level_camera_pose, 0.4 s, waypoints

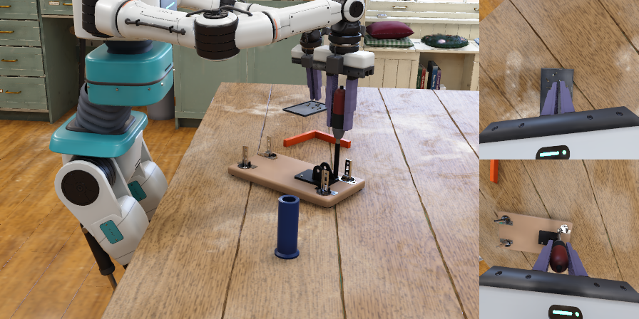R 230 453 1391, 1 100 1, 76 0 -65, 33. L 255 575 2050, 15 97 21, 81 0 -58, 7. Base. Camera 619, 0 36 93, 100 -1 0
R558613598501600501576500435033 L564644763515597521581500442007 B500500500

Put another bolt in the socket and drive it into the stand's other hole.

R557610598501600501576500435000 L564644763515597521581500442009
